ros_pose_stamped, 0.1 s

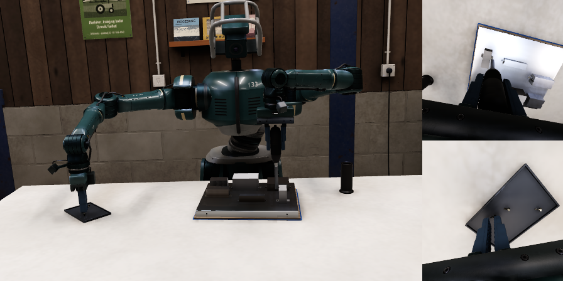R 515 -495 792, 0 1 -100, -98 -22 0, 7. L 474 121 966, 0 0 -100, -6 -100 0, 33. Base. Camera 1792 35 1279, -97 -8 -21, -8 100 -5
right_pose: {position: {x: 0.5146, y: -0.4952, z: 0.7922}, orientation: {x: -0.781, y: 0.624, z: 0.002, w: 0.004}}
right_gripper: {position: 0.0073}
left_pose: {position: {x: 0.4742, y: 0.1208, z: 0.9658}, orientation: {x: -1.000, y: 0.030, z: -0.002, w: 0.001}}
left_gripper: {position: 0.0329}
base: {forward: 0.0000, left: 0.0000, turn_left: 0.000}

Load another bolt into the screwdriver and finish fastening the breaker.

right_pose: {position: {x: 0.5158, y: -0.4948, z: 0.7922}, orientation: {x: -0.681, y: 0.733, z: 0.001, w: 0.005}}
right_gripper: {position: 0.0086}
left_pose: {position: {x: 0.4739, y: 0.1208, z: 0.9662}, orientation: {x: -1.000, y: 0.030, z: -0.001, w: 0.001}}
left_gripper: {position: 0.0151}
base: {forward: -0.0001, left: 0.0002, turn_left: 0.000}
